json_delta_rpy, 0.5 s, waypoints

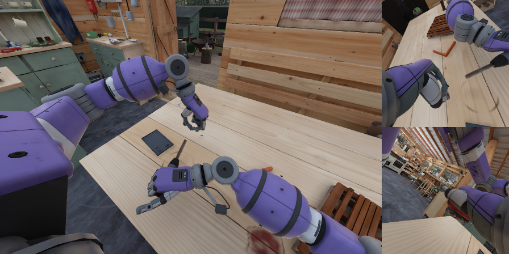R 213 218 97, -40 49 -78, -51 59 63, 0, tips 67 94 79, 21 35 72, 5 35 71, -11 33 66. L 452 250 160, -15 19 -97, -30 93 23, 0, tips 17 -41 106, 19 -53 108, 6 -45 63, -10 -43 56. Base. Head 36 44. Camera 169 48 503, 59 42 -69, 58 -81 0

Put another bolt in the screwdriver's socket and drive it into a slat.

{"right": {"position": {"x": 40.1, "y": 17.5, "z": 7.1}, "rotation": {"roll": 2.5, "pitch": 0.6, "yaw": -0.7}, "thumb": {"thumb_x": -3.4, "thumb_y": 2.0, "thumb_z": 0.1}, "index": {"index_x": 0.7, "index_y": 0.6, "index_z": -4.9}, "middle": {"middle_x": 0.0, "middle_y": 2.8, "middle_z": -7.1}, "ring": {"ring_x": 0.0, "ring_y": 2.9, "ring_z": -7.0}}, "left": {"thumb": {"thumb_x": 0.1, "thumb_y": -6.1, "thumb_z": -4.0}, "index": {"index_x": 0.5, "index_y": 4.2, "index_z": -2.7}, "middle": {"middle_x": 0.0, "middle_y": 0.2, "middle_z": -0.2}, "ring": {"ring_x": 0.0, "ring_y": 0.0, "ring_z": -0.1}}, "base": {"forward": -0.1, "left": 0.0, "turn_left": 0.0}, "head": {"pan": -0.1, "tilt": 0.0}}
